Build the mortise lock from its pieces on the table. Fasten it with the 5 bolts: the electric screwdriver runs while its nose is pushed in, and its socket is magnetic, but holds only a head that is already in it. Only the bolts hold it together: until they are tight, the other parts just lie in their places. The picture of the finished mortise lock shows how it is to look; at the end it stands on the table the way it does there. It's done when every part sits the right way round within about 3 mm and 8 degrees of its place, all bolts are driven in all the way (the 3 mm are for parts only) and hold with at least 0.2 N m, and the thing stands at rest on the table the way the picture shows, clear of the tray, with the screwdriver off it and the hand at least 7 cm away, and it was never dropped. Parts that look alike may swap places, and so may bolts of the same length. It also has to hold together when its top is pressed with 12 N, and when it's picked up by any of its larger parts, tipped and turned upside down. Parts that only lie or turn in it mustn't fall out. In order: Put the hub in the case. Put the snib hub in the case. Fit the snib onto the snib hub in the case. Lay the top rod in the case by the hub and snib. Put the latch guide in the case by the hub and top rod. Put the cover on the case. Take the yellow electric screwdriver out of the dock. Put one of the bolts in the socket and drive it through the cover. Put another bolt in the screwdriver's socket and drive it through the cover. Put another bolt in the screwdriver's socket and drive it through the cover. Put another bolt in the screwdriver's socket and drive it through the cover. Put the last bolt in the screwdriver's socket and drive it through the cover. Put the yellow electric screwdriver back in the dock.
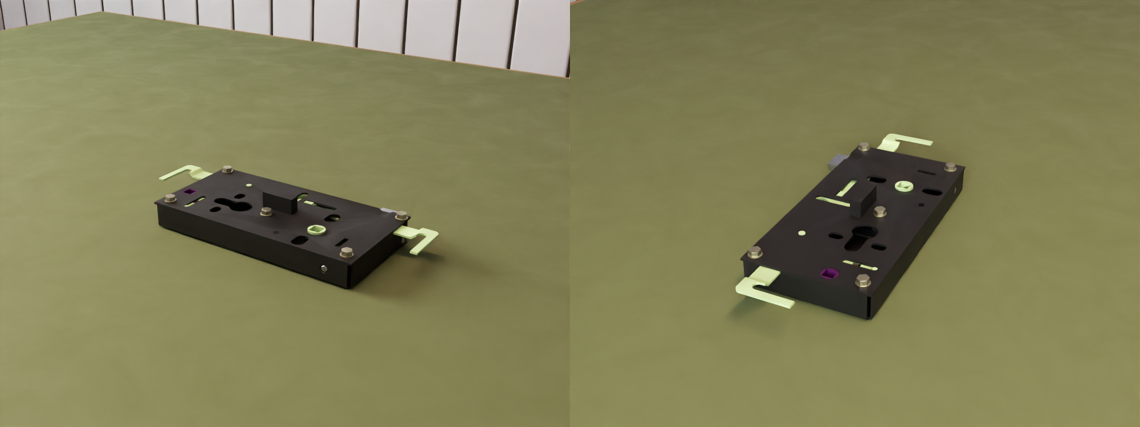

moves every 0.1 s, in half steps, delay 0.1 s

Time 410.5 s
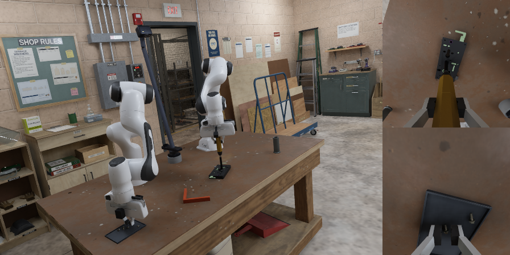C512 R411657522500600500590500456013e422522599 L525614641501600501401500517028e545506743

hold
L500502500
L500504500
L500506500
L500510500
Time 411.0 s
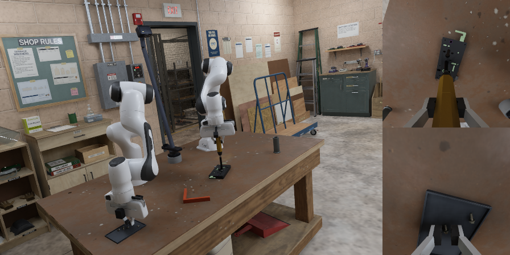C512 R411657522500600500590500456013e422522599 L525614641501600501401500517028e545506743

L500510500
L500510500
L500510500
hold
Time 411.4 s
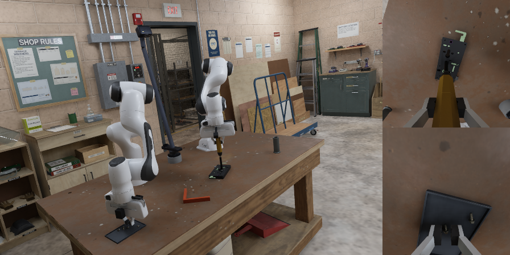C512 R411657522500600500590500456013e422522599 L525615641501600501401501517028e545506742

hold
L500510500
hold
hold
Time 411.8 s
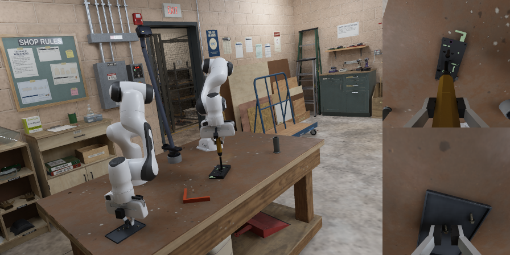C512 R411657522500600500590500456013e422522599 L525615641501600501401501517028e546507742

hold
L501510502
hold
hold
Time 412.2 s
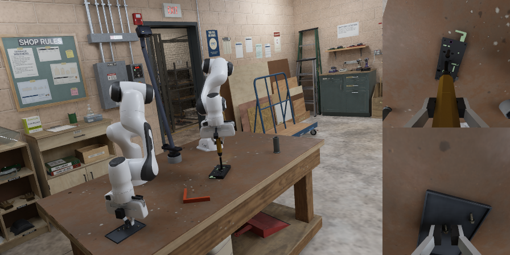C512 R411657522500600500590500456013e422522599 L525615641501600501401500517028e546507742

L500510500
hold
hold
L501510502
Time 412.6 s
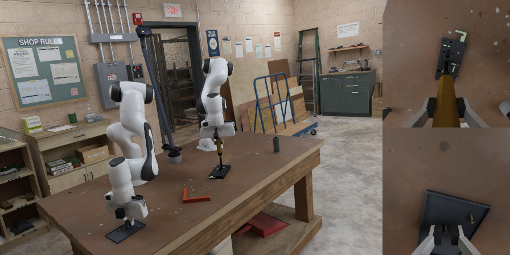C512 R411657522500600500590500456013e422522599 L525615641501600501401500517028e546507742

hold
L500512500
hold
hold
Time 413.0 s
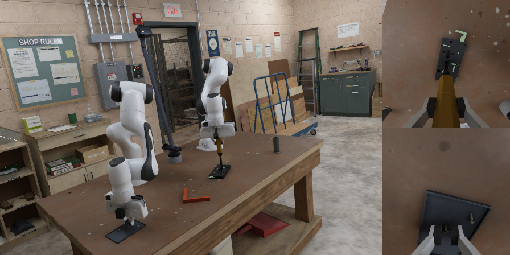C512 R411657522500600500590500456013e422522599 L525615641501600501401500517028e546507742

hold
L501512502
hold
hold
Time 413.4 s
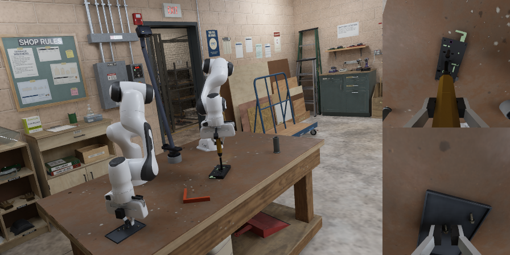C512 R411657522500600500590500456013e422522599 L525615641501600501401500517028e546507742

hold
hold
hold
hold
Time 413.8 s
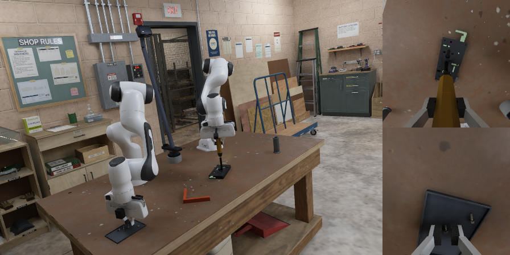C512 R411657522500600500590500456013e422522599 L525616641501600501401500517028e546507742

hold
hold
hold
hold
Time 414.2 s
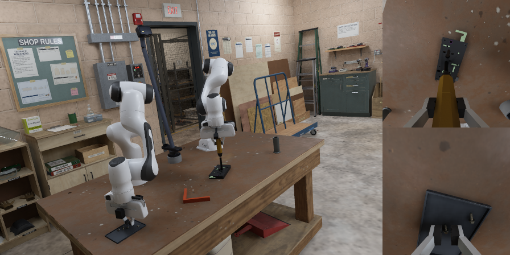C512 R411657522500600500590500456013e422522599 L525616641501600501401500517028e546507742

hold
hold
hold
hold
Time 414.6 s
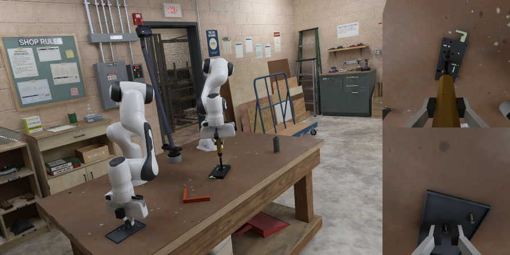C512 R411657522500600500590500456013e422522599 L525616641501600501401500517028e546507742

hold
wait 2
L501506502
L501504502497498500500
L501504502497496500500
